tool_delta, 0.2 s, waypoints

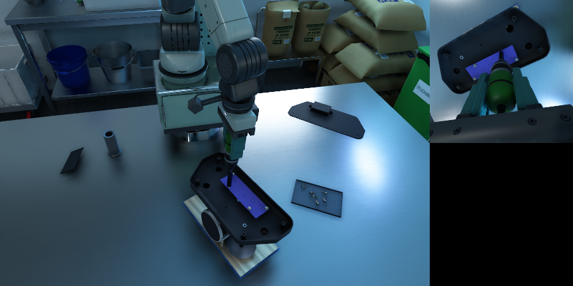R 49 485 490, -2 100 0, -34 0 94, 35. Camera 1517, 1 69 72, 100 -2 0

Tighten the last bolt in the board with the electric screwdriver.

R500500501500500500491
